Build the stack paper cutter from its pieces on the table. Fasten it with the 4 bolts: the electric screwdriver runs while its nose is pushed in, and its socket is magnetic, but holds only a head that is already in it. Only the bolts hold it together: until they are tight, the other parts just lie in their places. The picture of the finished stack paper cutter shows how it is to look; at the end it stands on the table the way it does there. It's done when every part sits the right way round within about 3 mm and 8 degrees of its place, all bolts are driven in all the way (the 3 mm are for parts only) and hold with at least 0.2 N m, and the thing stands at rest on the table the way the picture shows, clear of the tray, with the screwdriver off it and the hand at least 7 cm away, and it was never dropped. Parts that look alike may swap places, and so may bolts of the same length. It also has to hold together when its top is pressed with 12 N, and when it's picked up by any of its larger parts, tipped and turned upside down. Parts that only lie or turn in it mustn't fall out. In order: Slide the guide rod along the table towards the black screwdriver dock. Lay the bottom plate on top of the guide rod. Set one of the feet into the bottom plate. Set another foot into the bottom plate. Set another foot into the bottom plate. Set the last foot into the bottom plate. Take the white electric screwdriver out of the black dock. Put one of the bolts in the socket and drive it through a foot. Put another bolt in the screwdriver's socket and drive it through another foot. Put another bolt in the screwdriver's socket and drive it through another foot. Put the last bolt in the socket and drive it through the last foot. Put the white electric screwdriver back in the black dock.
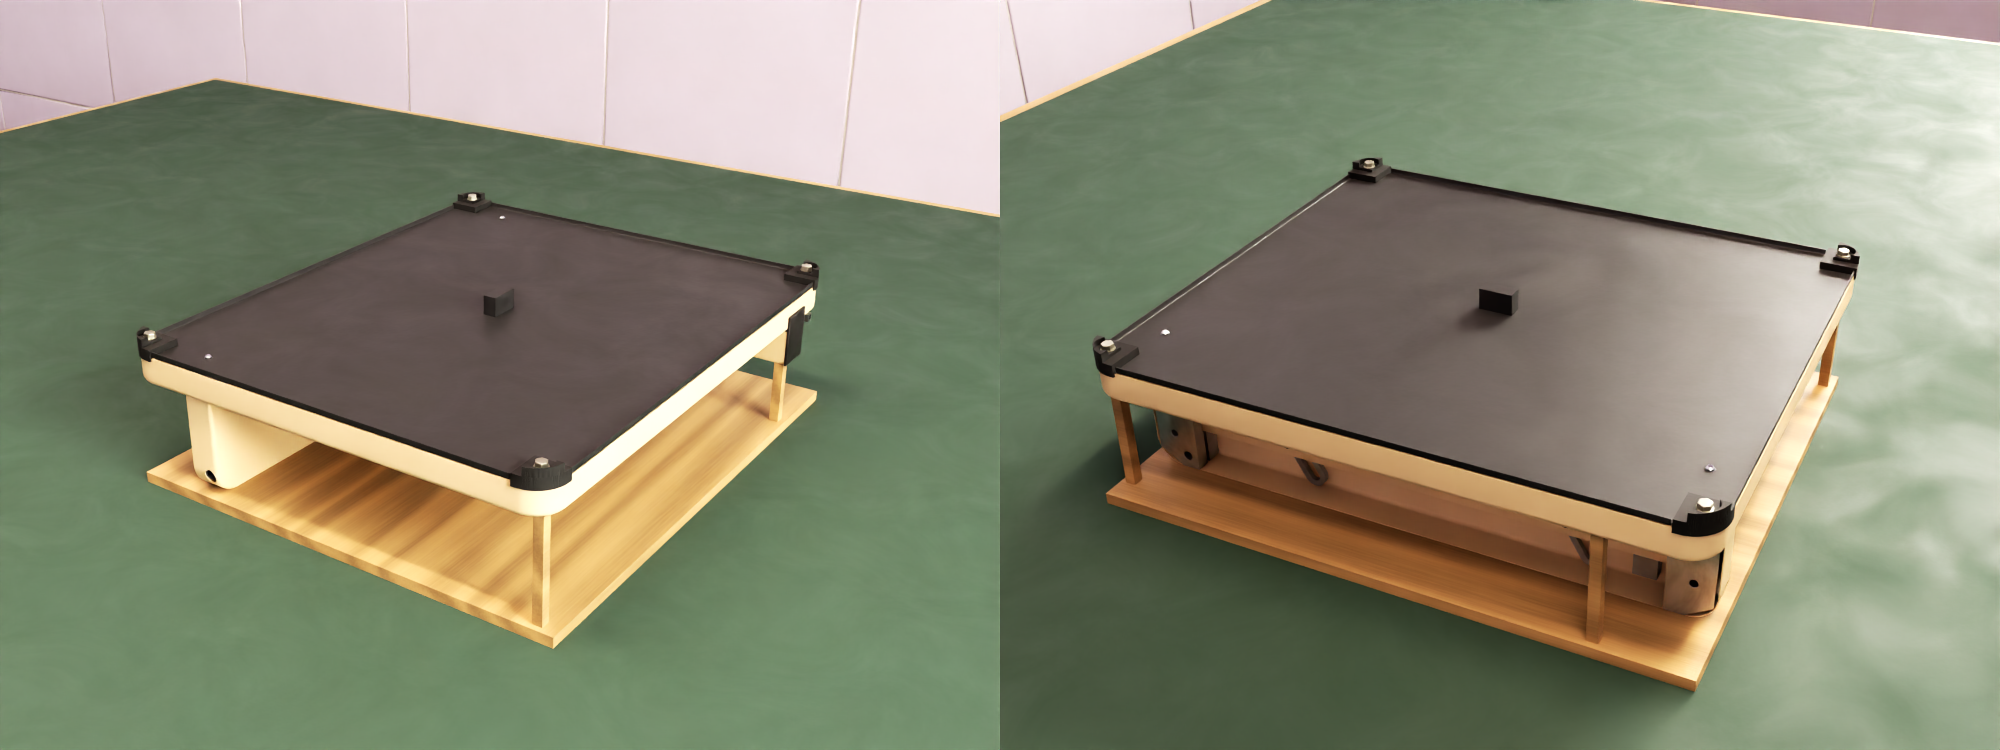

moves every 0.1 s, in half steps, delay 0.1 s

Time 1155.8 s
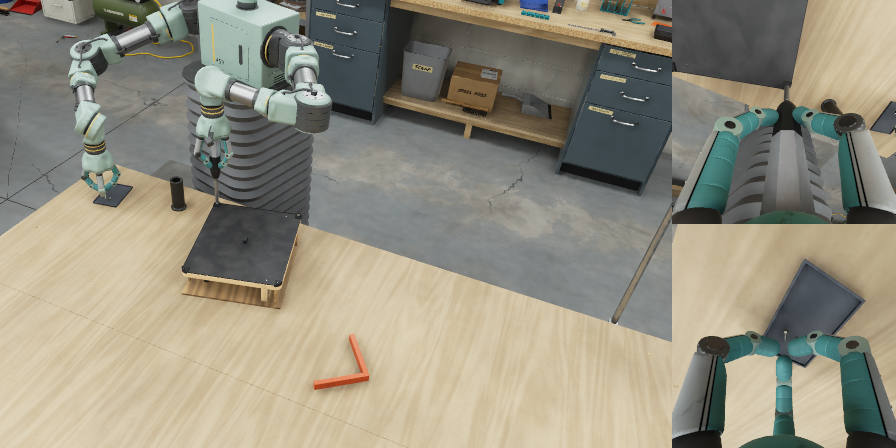C538 R342783637500600500598500479011t500486633i512506633m489507633e325703702 L435732610502600498415500447022t500519645i512492646m481487646e501676589

Lt498486493
L501496502t498486493
Lt498486493
Lt498486493
Lt498486493
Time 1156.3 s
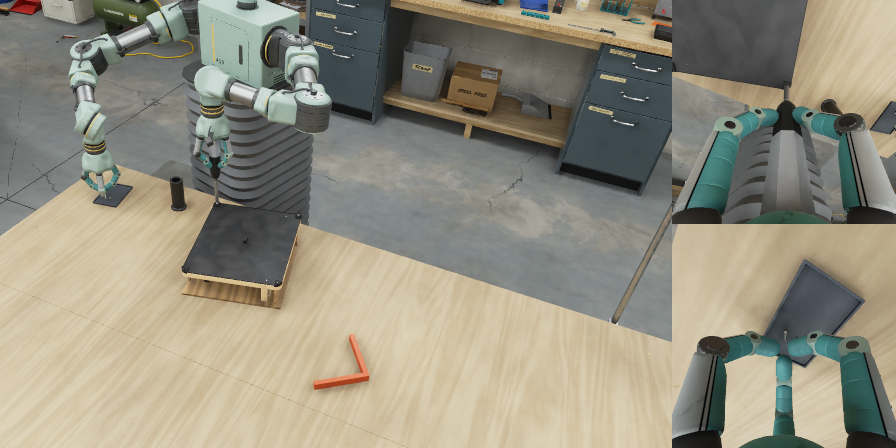C538 R342783637500600500598500479011t500486633i512506633m489507633e325703702 L435732610502600498415501447022t500519645i512492646m481487646e501676589

L500496504t498486493
Lt498486493
Lt498486493
Lt498486493
Lt498486493
